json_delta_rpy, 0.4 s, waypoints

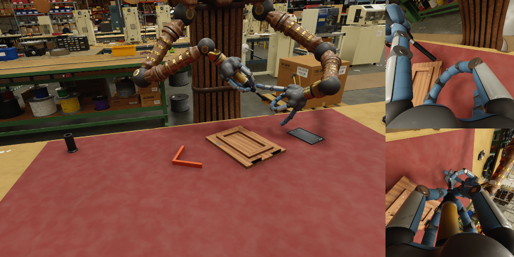R 512 1 243, 20 71 -68, 80 28 52, 25, tips 0 -23 178, 22 -2 177, 2 22 178, -21 4 178. L 541 114 135, -65 -59 -49, -75 60 27, 0, tips 0 8 163, 127 0 172, 0 -7 163, -124 0 173. Base. Camera 1595 -454 589, -89 13 -44, 17 98 -5

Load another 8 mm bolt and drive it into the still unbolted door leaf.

{"right": {"position": {"x": 0.1, "y": -0.7, "z": 0.9}, "grip": 0.06, "thumb": {"thumb_x": -1.0, "thumb_y": 27.0, "thumb_z": -17.0}, "index": {"index_x": -35.9, "index_y": 3.9, "index_z": -25.0}, "middle": {"middle_x": -4.9, "middle_y": -35.9, "middle_z": -24.9}, "ring": {"ring_x": 39.0, "ring_y": -5.8, "ring_z": -28.0}}, "left": {"position": {"x": -1.6, "y": -5.3, "z": 4.3}, "thumb": {"thumb_x": 0.0, "thumb_y": -2.6, "thumb_z": -2.0}, "index": {"index_x": 7.0, "index_y": 0.0, "index_z": -5.0}, "middle": {"middle_x": 0.0, "middle_y": 3.0, "middle_z": -2.0}, "ring": {"ring_x": -2.0, "ring_y": 0.0, "ring_z": -1.0}}, "base": {"forward": -0.1, "left": 0.5, "turn_left": 0.0}}
